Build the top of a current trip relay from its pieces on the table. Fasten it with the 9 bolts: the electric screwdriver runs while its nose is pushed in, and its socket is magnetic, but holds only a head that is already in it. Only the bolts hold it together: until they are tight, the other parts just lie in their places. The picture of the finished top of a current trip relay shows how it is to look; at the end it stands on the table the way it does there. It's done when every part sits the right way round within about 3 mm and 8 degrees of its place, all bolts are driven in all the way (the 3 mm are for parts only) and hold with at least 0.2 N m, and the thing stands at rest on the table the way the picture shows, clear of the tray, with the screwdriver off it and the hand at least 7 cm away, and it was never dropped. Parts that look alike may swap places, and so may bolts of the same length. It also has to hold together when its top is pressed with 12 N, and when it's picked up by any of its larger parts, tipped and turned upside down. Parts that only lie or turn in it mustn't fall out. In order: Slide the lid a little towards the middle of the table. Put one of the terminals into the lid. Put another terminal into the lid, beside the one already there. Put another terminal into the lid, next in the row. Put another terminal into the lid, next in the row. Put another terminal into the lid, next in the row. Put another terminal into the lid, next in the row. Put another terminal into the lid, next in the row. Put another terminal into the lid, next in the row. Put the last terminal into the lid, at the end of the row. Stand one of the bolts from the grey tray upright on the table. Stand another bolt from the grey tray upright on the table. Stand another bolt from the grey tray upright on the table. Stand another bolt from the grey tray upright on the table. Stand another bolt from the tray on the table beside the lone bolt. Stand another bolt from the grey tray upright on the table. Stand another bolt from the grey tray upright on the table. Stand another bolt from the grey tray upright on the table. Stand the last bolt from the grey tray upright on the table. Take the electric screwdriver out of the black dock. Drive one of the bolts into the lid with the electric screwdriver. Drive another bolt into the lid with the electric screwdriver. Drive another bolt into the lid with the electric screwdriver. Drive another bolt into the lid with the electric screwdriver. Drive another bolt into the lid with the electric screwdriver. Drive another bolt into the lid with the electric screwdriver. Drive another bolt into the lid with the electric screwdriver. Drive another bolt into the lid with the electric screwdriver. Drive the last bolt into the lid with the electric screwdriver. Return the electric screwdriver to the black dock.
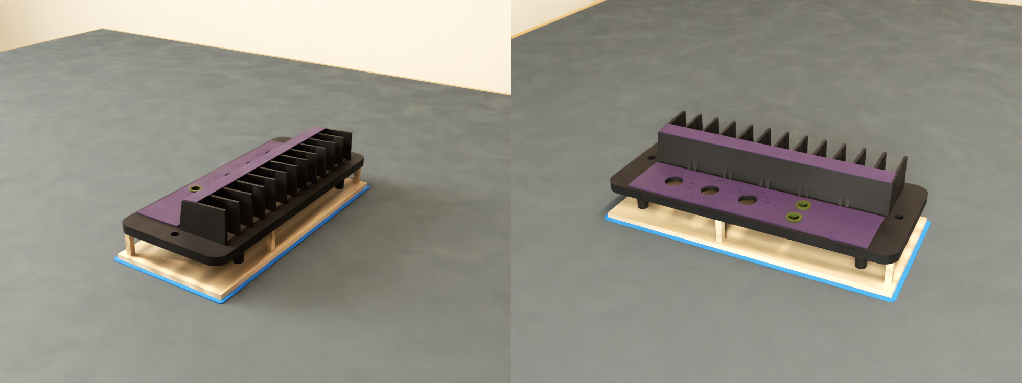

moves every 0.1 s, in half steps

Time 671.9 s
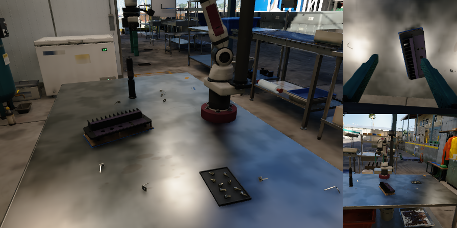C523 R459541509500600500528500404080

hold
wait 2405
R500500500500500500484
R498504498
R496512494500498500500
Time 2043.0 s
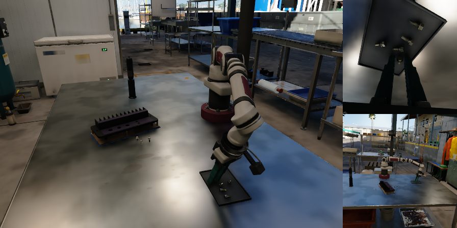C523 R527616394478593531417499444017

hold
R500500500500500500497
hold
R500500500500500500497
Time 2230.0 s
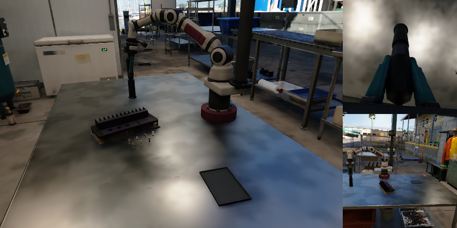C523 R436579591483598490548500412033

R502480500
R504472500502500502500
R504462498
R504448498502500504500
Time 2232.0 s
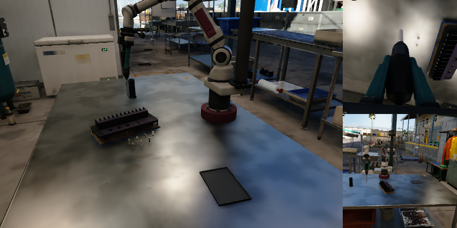C523 R440563540483598491552501414033

R502522440
R500520452498498498500
R501518464
R501516474
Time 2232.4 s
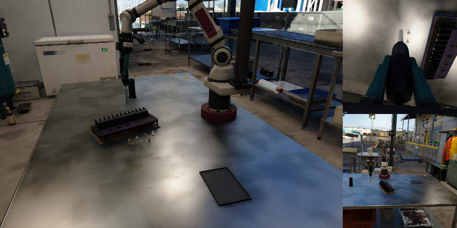C523 R440568529484598490552500415033

R499512482
R501510486
R502508490
R500504494
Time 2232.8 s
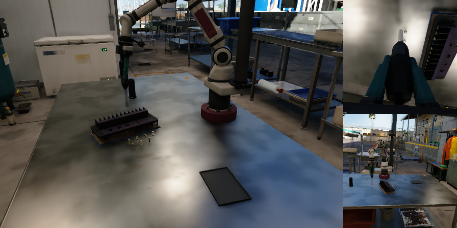C523 R440571525484598490552500415033

hold
hold
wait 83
R500500498
R500502494
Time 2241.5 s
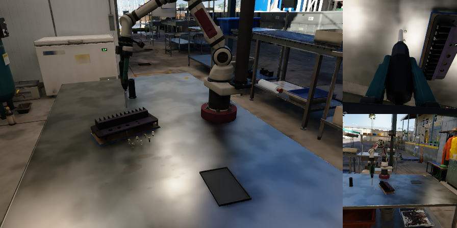C523 R440571525484598490552500415033

R502504488
R501506482
R501508482
R501508486
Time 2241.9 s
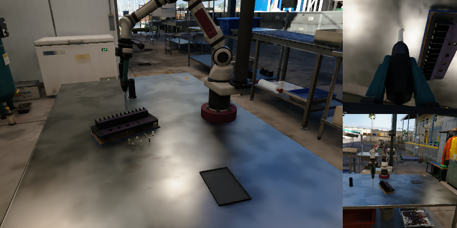C523 R440573522484598490552500415033

R502506492
R500506496
R500506498
R500504500
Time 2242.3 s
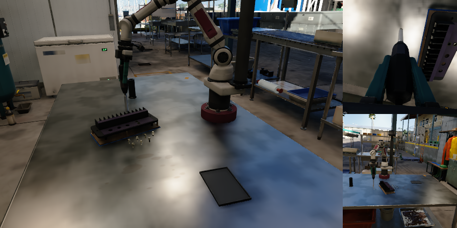C523 R440575521484598490552500415033

R500502500
hold
hold
hold
R500500500
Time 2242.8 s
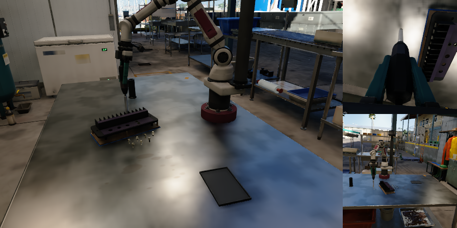C523 R440575521484598490552500415033

hold
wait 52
R502496500
hold
hold
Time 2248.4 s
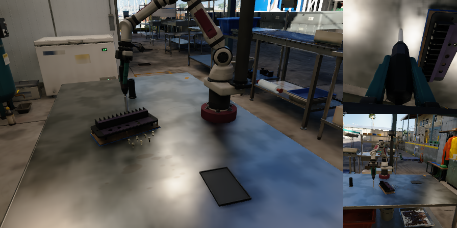C523 R441575521484598490552500415033

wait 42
R500500500
R500502500
R500502500
R500502500
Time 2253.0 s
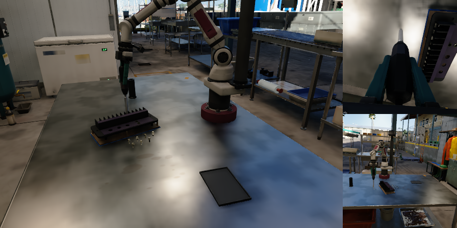C523 R440576521484598490552500415033

R500502500
hold
R500502500
hold
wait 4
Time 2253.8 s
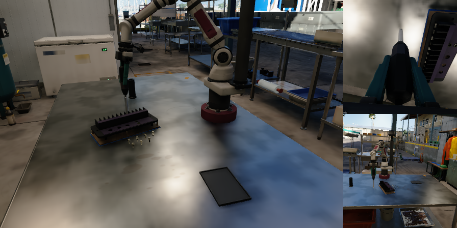C523 R441576521484598490552500415033

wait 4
R500498500
R500496500
R500496500
R500494500500498500500
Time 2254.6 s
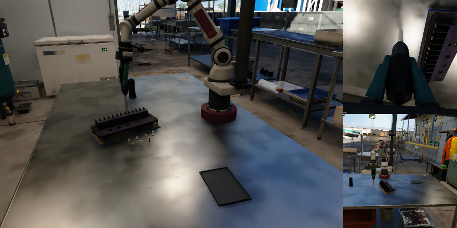C523 R441576521484598490552500415033

R500494500500490500500
R500496500500482500500
R502498500500476500500
R502498500500474500500
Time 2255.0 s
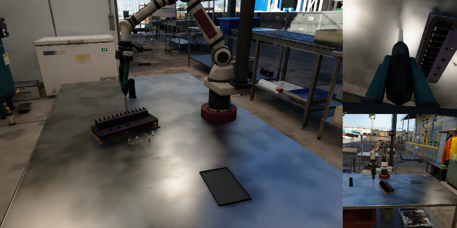C523 R441576520485598488560500420033

R500498500500476500500
R500498500500480500500
hold
hold
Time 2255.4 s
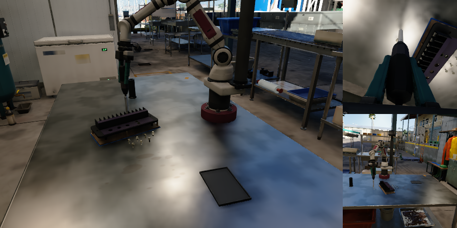C523 R441576520487598486572500431033

hold
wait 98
R500500500
R500502500
R500502500
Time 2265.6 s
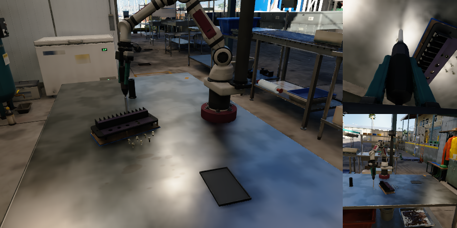C523 R441576520487598486572500431033

hold
hold
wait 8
R500498500
R500496500
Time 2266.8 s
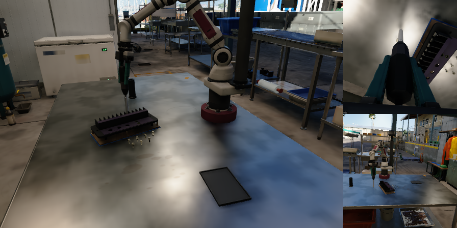C523 R441576520487598486572500431033

R500494500
R500494500500496500500
R500496500500488500500
R500496500500480500500
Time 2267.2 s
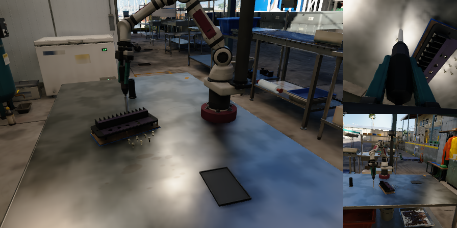C523 R441575520488598485575500434033

R500496500500474500500
R502498500500474500500
R502498500500476502500
R502498498500484502500
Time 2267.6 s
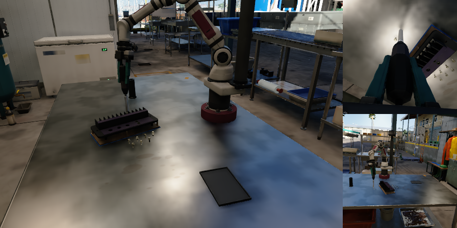C523 R441575520490598484585499447033

R500498500500492500500
R500498500
hold
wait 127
R500500500
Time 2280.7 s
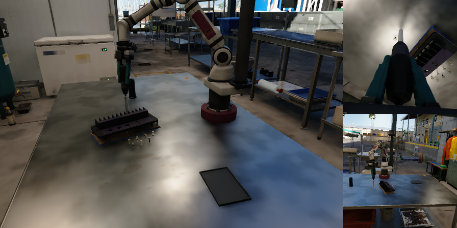C523 R441575520491598483588500452033

R500502500
R500502500
R500502500
R500502502
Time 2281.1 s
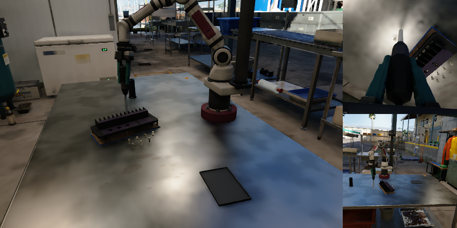C523 R441576520491598483588500452033

R502502502
hold
hold
hold
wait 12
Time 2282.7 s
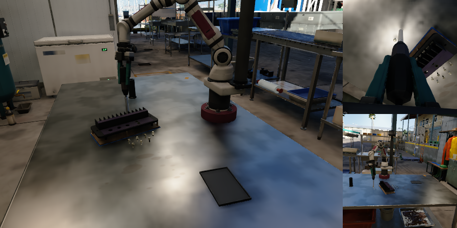C523 R442577520491598483588500452033

hold
hold
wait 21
R500500500
hold
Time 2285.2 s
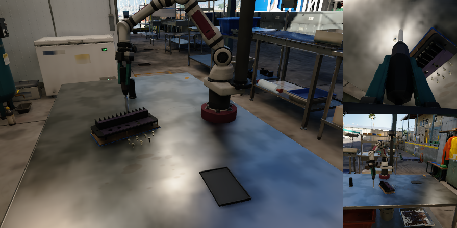C523 R442577520491598483588500452033

R500502498
hold
hold
hold
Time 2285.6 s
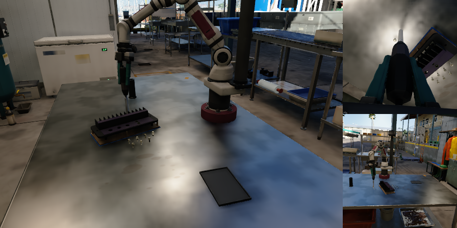C523 R442577520491598483588500452033

hold
hold
hold
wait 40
R500500500
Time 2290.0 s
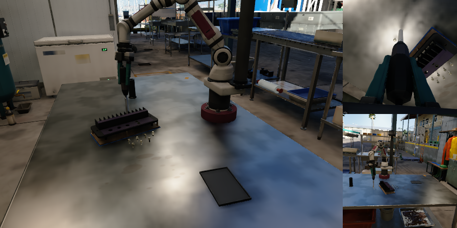C523 R442577520491598483588500452033

R500494502
R500486500
R502472498
R508460494
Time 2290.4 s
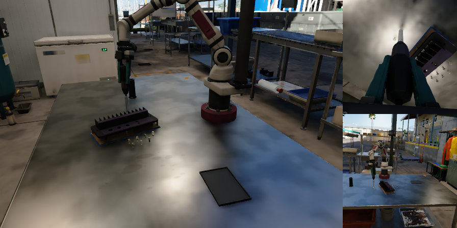C523 R442574520491598483588500452033

R519454485
R533454475
R547454464
R552458458
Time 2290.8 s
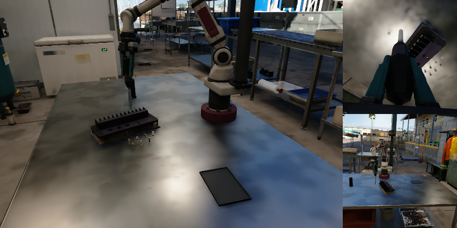C523 R449565515490598483588500452033

R550462456
R547466460
R539474466
R531484473
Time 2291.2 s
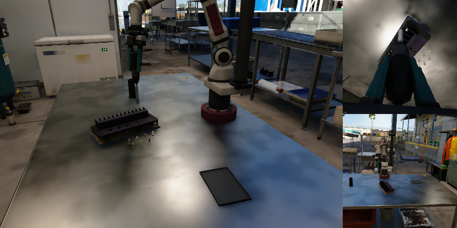C523 R458558507490598483588500452033

R525496477
R519504483
R512512490
R506512496
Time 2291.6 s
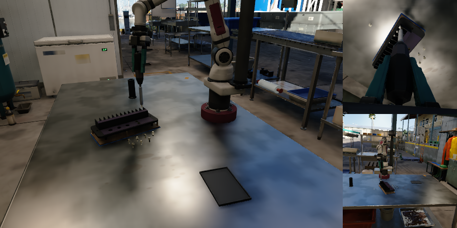C523 R462559503491598483588500452033

R502512500
R500508500
R500506500
R500504500
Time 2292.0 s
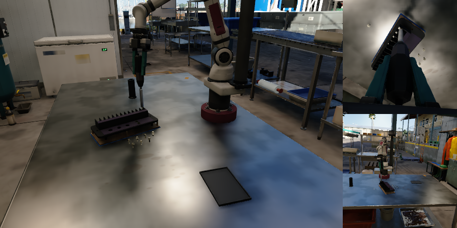C523 R463562503491598483588500452033

R500502500
hold
hold
R500498500
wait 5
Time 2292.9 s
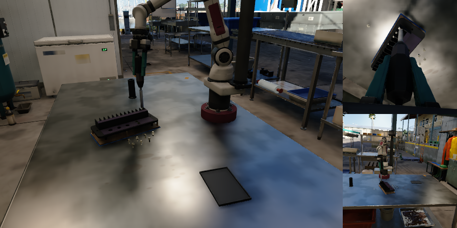C523 R463562503491598483588500452033

hold
hold
hold
hold
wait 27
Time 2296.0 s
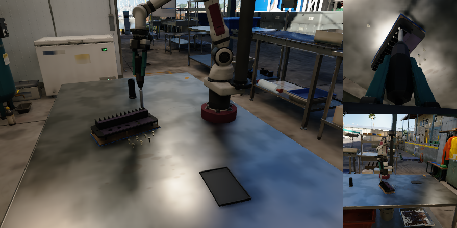C523 R463562503491598483588500452033

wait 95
R500500500
R500500498
R500504498
R500508500
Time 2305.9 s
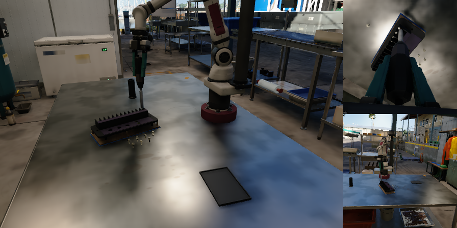C523 R463563502491598483588500452033

R500510502
R500508500
R500508500
R500508500
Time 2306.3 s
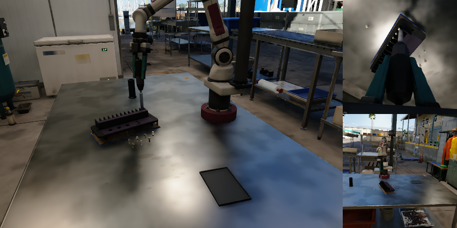C523 R462566502491598483588500452033

R500508500
hold
R500502500
R500504500
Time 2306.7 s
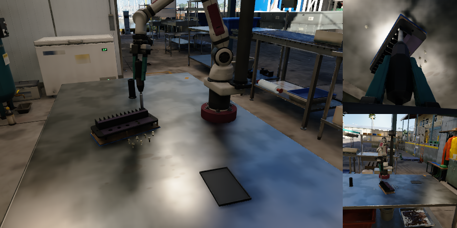C523 R462567502491598483588500452033

R500504500
R500502500
R500502500
R500502500
